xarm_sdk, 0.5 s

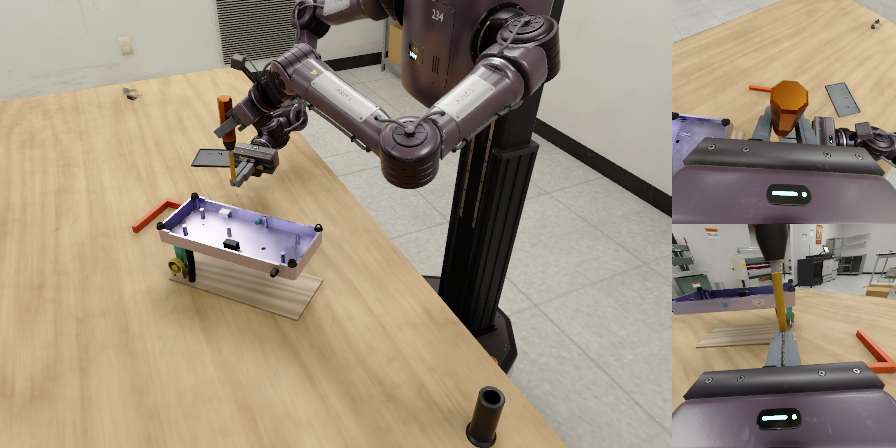R 537 -145 108, 70 71 -11, 71 -70 0, 2. L 548 -141 250, 55 -54 -64, -70 -72 0, 29. Base. Camera 757 924 782, -33 -73 -60, -91 41 0
right.set_servo_cartesian([536.9, -144.9, 107.7, 177.5, -83.8, 47.8])
right.set_gripper_position(17)
left.set_servo_cartesian([548.1, -141.1, 249.8, -179.7, -50.3, -44.5])
left.set_gripper_position(224)
base.move(0.0, 0.0, 0.0)

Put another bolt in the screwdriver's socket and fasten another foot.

right.set_servo_cartesian([536.9, -144.6, 109.7, 177.4, -84.3, 48.0])
right.set_gripper_position(133)
left.set_servo_cartesian([546.9, -141.6, 245.5, -180.2, -50.0, -44.4])
left.set_gripper_position(154)
